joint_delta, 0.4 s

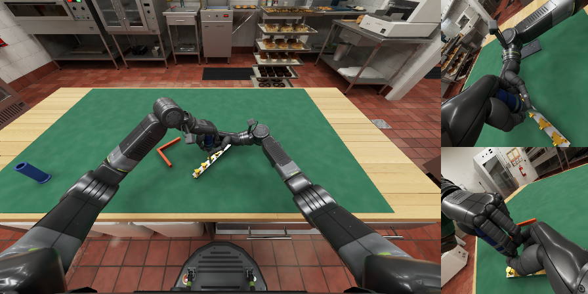R joints 45 12 -34 64 103 -70 0, 495 47 112, -61 73 -31, 76 65 1, 6, tips 16 32 124, 16 61 125, 7 45 63, -10 43 56, -22 42 51. L joints 54 26 -44 102 60 -80 -7, 497 49 139, 3 0 -100, -50 87 -2, 24, tips 19 -26 124, 24 -67 125, 6 -64 125, -10 -43 56, -22 -42 50. Torso joints 262. Base. Head 0 46. Camera 107 0 588, 65 0 -76, 0 -100 0

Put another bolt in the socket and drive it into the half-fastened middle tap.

R501501499496499498499505t500497500i500502500m500500500r500500500l501499500 L498501500502501501500485t500466486i498517495m500515494r500501500l500500500
